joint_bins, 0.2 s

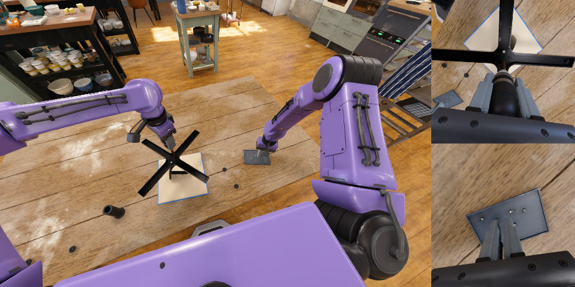R joints 120 21 -7 101 3 -25 15, 430 -366 53, -5 8 -100, 47 88 4, 10. L joints 117 30 69 105 -40 -93 41, 459 71 310, 0 0 -100, 82 58 0, 35. Torso joints 808. Base. Camera 118 -19 751, 54 -15 -83, -27 -96 0

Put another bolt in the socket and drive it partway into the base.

130 133 130 130 115 128 108 27 128 128 128 128 128 128 128 67 128 128 128 128
